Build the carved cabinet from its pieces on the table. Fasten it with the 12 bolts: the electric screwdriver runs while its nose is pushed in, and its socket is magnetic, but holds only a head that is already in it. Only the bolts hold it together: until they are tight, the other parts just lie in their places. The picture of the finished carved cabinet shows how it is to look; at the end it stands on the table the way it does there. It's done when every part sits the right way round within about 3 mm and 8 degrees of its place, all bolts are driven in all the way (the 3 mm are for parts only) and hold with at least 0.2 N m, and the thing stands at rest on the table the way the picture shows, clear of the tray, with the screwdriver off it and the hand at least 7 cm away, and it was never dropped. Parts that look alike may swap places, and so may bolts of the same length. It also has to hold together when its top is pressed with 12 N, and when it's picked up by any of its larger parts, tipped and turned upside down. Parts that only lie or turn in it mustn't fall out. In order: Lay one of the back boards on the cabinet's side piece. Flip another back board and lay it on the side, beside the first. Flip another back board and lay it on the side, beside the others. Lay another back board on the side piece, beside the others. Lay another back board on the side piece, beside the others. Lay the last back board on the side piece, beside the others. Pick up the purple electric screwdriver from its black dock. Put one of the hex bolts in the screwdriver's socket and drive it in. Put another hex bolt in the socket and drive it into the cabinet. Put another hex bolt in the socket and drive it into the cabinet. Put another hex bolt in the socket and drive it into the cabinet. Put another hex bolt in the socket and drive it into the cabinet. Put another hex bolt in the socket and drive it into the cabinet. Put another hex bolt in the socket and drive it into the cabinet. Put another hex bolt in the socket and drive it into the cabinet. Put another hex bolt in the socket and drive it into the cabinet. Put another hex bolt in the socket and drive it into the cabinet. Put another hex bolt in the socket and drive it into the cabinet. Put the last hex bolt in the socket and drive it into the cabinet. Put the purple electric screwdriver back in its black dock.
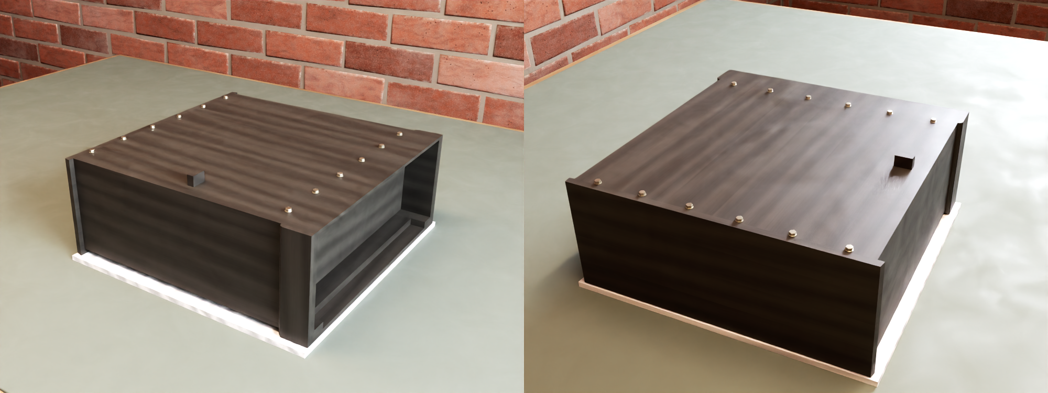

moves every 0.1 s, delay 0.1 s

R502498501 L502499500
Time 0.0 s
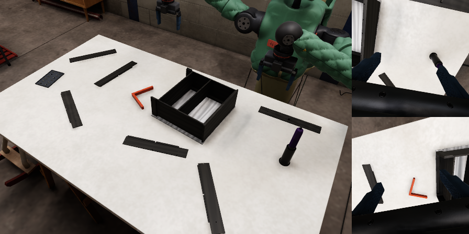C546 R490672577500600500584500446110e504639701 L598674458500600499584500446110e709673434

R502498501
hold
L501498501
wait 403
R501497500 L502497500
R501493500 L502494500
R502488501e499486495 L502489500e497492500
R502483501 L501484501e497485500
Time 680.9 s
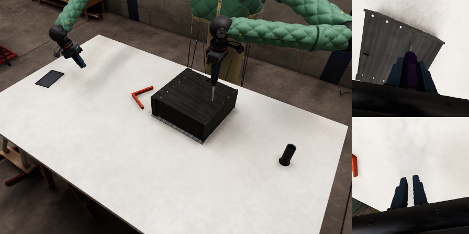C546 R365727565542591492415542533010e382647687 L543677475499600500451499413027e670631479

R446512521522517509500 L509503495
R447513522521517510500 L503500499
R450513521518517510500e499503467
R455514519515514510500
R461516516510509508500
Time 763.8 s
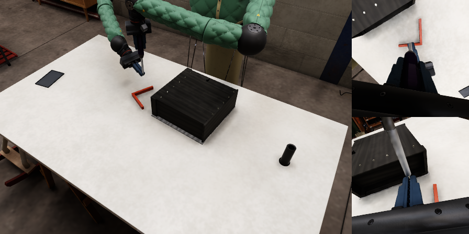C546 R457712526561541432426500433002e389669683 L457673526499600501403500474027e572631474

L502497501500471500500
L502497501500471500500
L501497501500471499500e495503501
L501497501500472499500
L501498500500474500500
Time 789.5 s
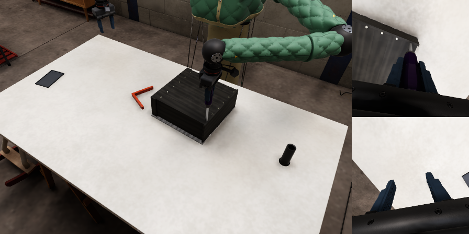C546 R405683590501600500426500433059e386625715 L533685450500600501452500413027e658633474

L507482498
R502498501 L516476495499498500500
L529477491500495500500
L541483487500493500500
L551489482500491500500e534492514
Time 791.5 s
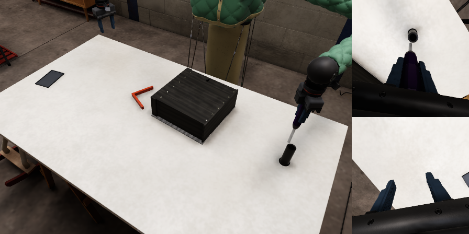C546 R406683590500600500426500433059e386624715 L617684418499600500501500400027e708622504

L507504499
hold
hold
hold
hold
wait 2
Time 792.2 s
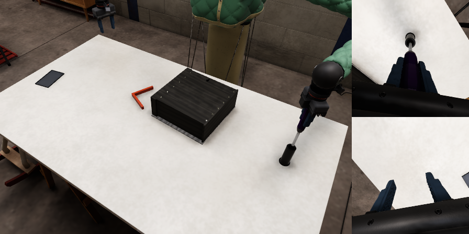C546 R406683590500600500426500433059e386624715 L620687417499600500501500400027e710622506

L499499501
L499506501
L500515502
L501524502
L501529501
L500533502e493506493
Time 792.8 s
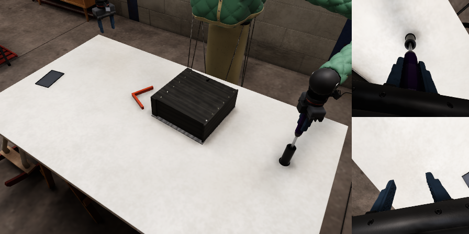C546 R406683590500600500426500433059e386624715 L620695417499600500501500400027e710624506

L500533502
L501526501
L502520502
L501515501
L500512501
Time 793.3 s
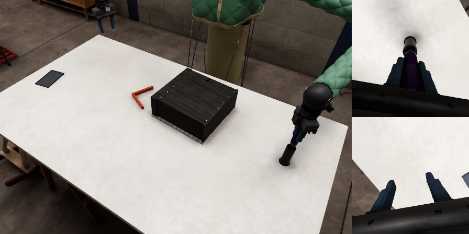C546 R406683590500600500426500433059e386625715 L621710417500600500501500400027e708626504

L499507501
L499502501
hold
L499497501
hold
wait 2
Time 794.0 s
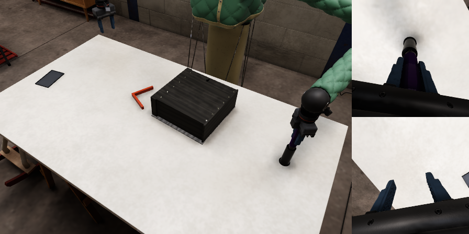C546 R406683590500600500426500433059e386625715 L620714416499600500501500400027e707627504

L500499502
L500502502
L499503501
L499503501
L500497501
hold
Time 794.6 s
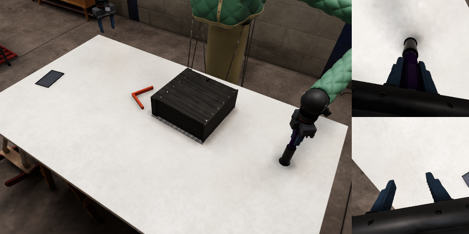C546 R406683590500600500426500433059e386625715 L620715417500600500501500400027e707628503

hold
hold
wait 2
L499498501499500500515
L499498501499500500506
hold
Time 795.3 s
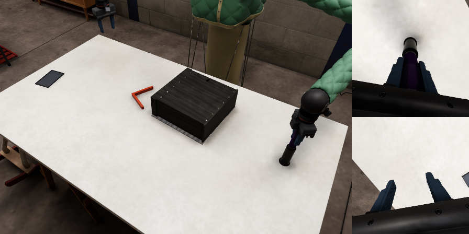C546 R406683590500600500426500433059e386625715 L620715417499600500501500400033e707628504

L500498501
hold
hold
L500498501500500500515
hold
hold
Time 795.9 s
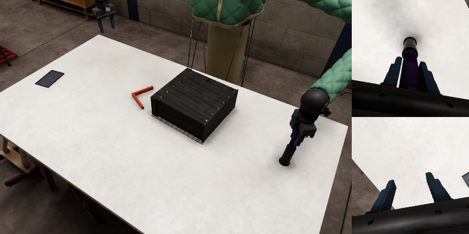C546 R406683590500600500426500433059e386625715 L620715417499600499501499400035e707628504

hold
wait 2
L500496501
L500487501
L500476501500500500506
L500464501
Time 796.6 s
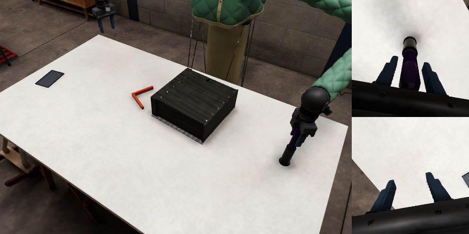C546 R406683590500600500426500433059e386625715 L620712417499600499501499400048e707627504

L500458500500500500510
L500456500
L500458500
L501466501
L501476501
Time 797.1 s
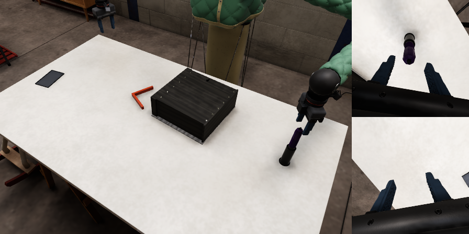C546 R406683590500600500426500433059e386625715 L620692416499600499501499400058e709624505

L500487501
L500494501500500500505
hold
hold
L500498502500500500497
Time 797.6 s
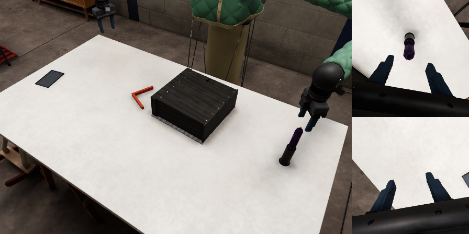C546 R406683590500600500426500433059e386625715 L620688416499600499501499400063e710623506

hold
hold
hold
hold
hold
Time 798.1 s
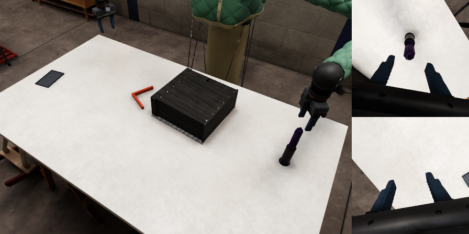C546 R406683590500600500426500433059e386625715 L621688416499600500501500400060e710623506

hold
hold
hold
hold
hold
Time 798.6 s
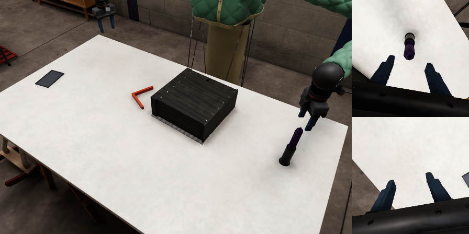C546 R406683590500600500426500433059e386625715 L620688416499600500501500400060e710623506

done
